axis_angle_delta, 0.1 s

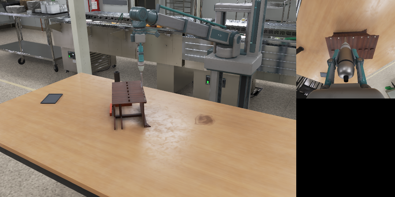R 886 -186 328, 0 1 -100, 77 63 1, 34. Base. Camera 2148 689 763, -76 -51 -40, -54 84 -3

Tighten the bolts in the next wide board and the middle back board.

position: 0.0 0.0 -0.5; rotation: 0.06 0.94 0.32 0.2; gripper: 0.0
